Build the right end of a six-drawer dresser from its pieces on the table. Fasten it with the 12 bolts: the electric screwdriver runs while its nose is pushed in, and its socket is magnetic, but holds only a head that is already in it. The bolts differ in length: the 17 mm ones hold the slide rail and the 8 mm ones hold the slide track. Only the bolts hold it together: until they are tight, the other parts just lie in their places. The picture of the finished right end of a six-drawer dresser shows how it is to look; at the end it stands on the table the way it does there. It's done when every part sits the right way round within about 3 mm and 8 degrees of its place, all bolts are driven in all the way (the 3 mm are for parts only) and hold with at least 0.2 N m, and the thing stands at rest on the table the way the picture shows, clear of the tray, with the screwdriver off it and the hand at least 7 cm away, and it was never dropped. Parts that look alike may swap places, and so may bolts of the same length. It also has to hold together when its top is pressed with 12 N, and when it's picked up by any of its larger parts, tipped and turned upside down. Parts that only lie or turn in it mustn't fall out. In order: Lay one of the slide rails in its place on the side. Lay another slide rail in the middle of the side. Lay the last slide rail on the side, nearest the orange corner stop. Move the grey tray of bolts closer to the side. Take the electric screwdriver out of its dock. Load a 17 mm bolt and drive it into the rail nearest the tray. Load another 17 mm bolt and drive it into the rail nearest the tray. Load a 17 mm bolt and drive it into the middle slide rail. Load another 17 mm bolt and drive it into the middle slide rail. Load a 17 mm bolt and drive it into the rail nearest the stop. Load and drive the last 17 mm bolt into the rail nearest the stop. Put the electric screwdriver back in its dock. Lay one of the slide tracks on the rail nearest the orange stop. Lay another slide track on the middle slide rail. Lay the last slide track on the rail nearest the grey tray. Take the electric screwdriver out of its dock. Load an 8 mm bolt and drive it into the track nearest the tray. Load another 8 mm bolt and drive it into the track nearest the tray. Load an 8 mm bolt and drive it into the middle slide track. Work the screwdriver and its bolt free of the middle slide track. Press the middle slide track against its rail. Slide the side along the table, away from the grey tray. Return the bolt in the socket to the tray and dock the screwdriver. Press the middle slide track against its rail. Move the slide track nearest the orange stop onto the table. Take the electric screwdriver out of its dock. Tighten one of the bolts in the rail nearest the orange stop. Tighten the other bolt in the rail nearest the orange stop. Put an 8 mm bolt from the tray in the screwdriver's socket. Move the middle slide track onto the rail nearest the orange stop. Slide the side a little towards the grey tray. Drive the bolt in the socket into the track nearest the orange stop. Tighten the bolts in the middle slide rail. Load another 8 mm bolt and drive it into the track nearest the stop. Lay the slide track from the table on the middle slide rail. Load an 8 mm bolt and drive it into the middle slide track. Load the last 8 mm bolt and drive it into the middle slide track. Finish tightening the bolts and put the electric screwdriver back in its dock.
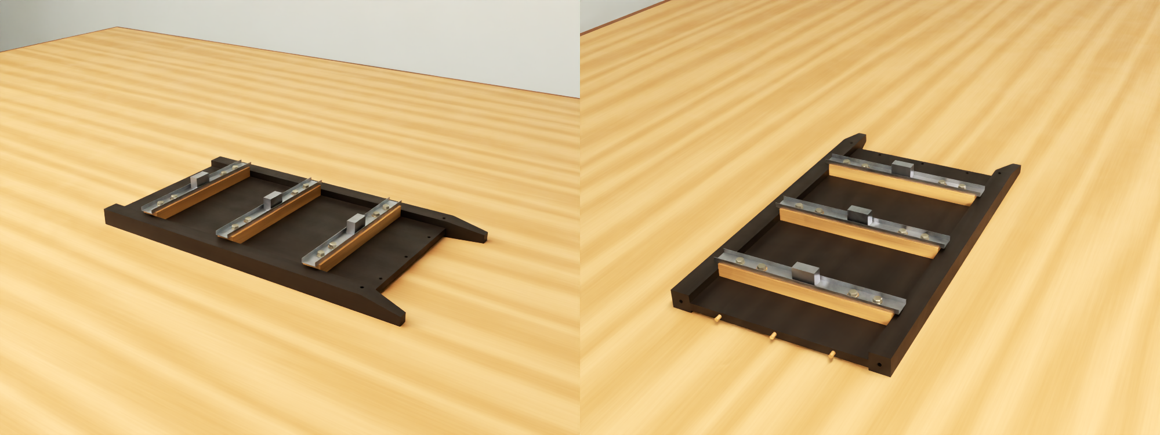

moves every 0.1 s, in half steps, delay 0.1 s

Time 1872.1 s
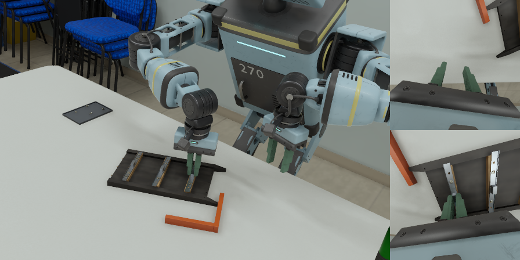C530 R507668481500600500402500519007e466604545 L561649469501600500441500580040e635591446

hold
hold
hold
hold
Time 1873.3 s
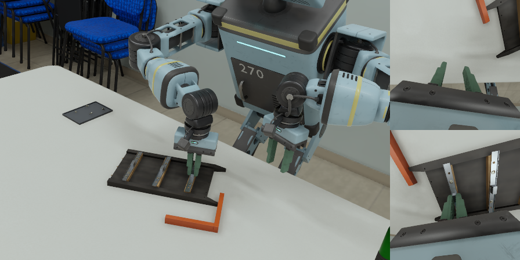C530 R507668481500600500402500519007e466604545 L561649469501600500441500580040e635591446

hold
hold
hold
hold
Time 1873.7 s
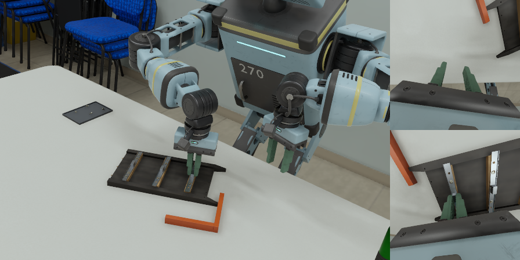C530 R507668481500600500402500519007e466604545 L561649469501600500441500580040e635591446

hold
hold
hold
hold
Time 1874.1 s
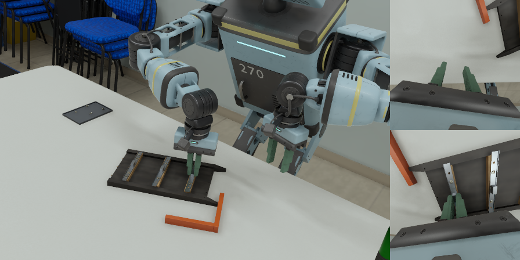C530 R507668481500600500402500519007e466604545 L561649469501600500441500580040e635591446

hold
hold
hold
hold
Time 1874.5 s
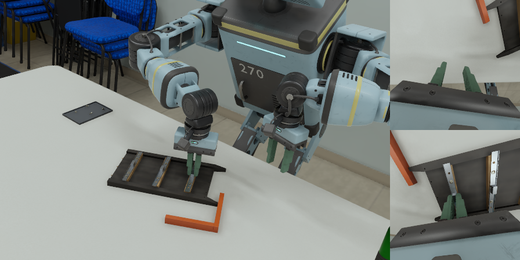C530 R507668481500600500402500519007e466604545 L561649469501600500441500580040e635591446

hold
hold
hold
hold
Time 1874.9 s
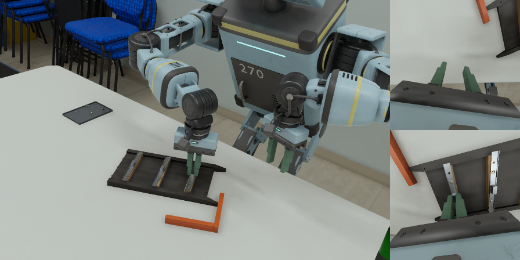C530 R507668481500600500402500519007e466604545 L561649469501600500441500580040e635591446

hold
hold
hold
hold
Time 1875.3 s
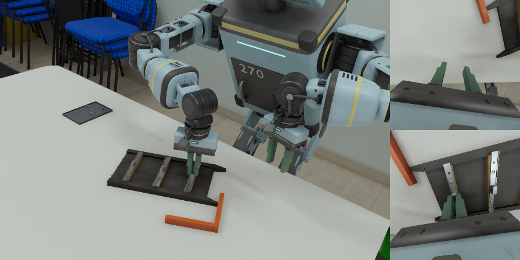C530 R507668481500600500402500519007e466604545 L561649469501600500441500580040e635591446

hold
hold
hold
hold
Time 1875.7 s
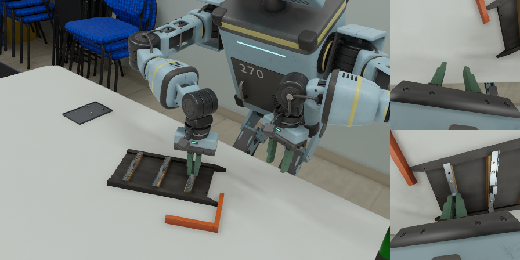C530 R507668481500600500402500519007e466604545 L561649469501600500441500580040e635591446

hold
hold
hold
hold
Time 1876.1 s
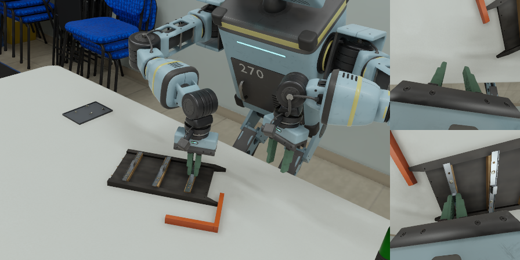C530 R507668481500600500402500519007e466604545 L561649469501600500441500580040e635591446

hold
R500498500
hold
R500498500
